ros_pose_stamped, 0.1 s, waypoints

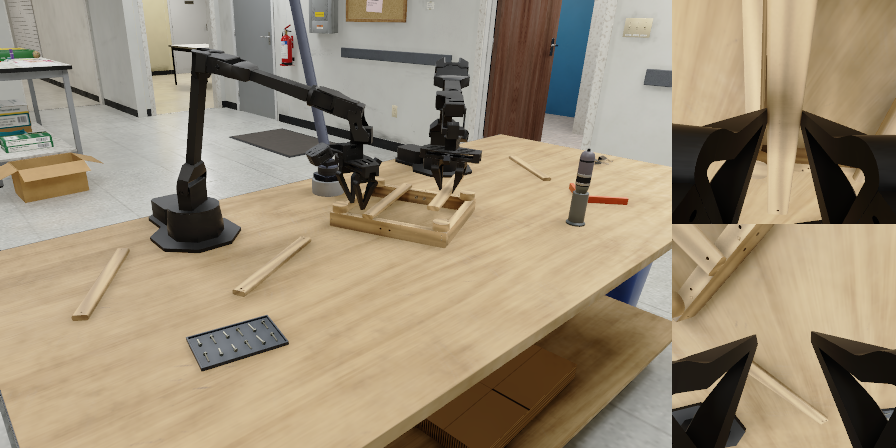R 372 -218 119, 2 0 -100, 97 -24 1, 49. L 397 79 97, 0 1 -100, -90 -44 0, 28. Camera 1199 -961 512, -71 59 -37, 64 77 0
right_pose: {position: {x: 0.3724, y: -0.2175, z: 0.1190}, orientation: {x: 0.789, y: 0.615, z: 0.007, w: 0.004}}
right_gripper: {position: 0.0491}
left_pose: {position: {x: 0.3967, y: 0.0790, z: 0.0965}, orientation: {x: -0.849, y: 0.529, z: 0.004, w: 0.001}}
left_gripper: {position: 0.0282}

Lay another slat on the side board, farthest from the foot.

right_pose: {position: {x: 0.3900, y: -0.2585, z: 0.1227}, orientation: {x: 0.824, y: 0.566, z: 0.007, w: 0.004}}
left_pose: {position: {x: 0.3925, y: 0.0637, z: 0.0776}, orientation: {x: -0.849, y: 0.529, z: 0.004, w: 0.001}}
left_gripper: {position: 0.0186}
